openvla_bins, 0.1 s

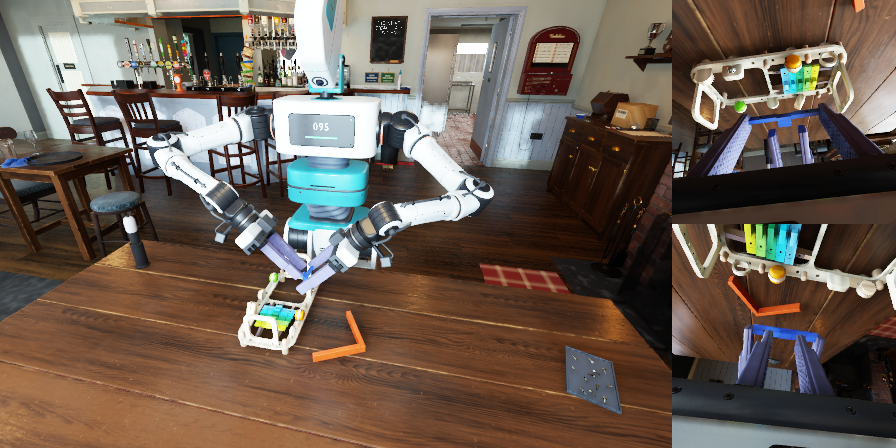R -97 116 823, 69 70 20, 18 -44 88, 32. L -72 134 829, -70 57 43, -19 44 -88, 97. Base. Camera 644, 1 -89 -45

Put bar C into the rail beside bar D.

130 130 128 128 128 128 64 128 128 128 128 128 128 173 128 128 128
